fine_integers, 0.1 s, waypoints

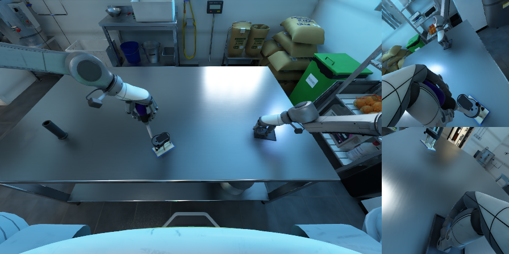R 584 -385 3, -4 4 -100, 39 92 3, 0, tips 19 44 120, 20 58 121, 7 47 74, -11 43 66. L 494 180 244, 0 9 -100, -34 94 9, 20, tips 16 -33 132, 27 -71 134, 7 -69 133, -12 -46 60. Base. Head 0 52. Camera 131 -1 653, 61 0 -79, 0 -100 0
58355,-38520,328,-6119,-30331,-563,0,1885,4446,12006,1978,5791,12086,690,4697,7391,-1052,4348,6616,49353,18018,24414,-5412,30751,1409,2045,1591,-3310,13171,2654,-7059,13367,700,-6891,13300,-1155,-4643,5988,0,0,0,-1,9081

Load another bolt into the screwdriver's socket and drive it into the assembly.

58318,-38475,332,-6067,-30314,-547,3,1785,4746,12006,1974,5523,12080,695,4697,6919,-1053,4473,6134,49362,18027,24521,-5422,30780,1379,533,696,-6259,11898,2281,-5473,12862,689,-5865,12835,-1157,-4645,5981,27,18,-8,-31,9071
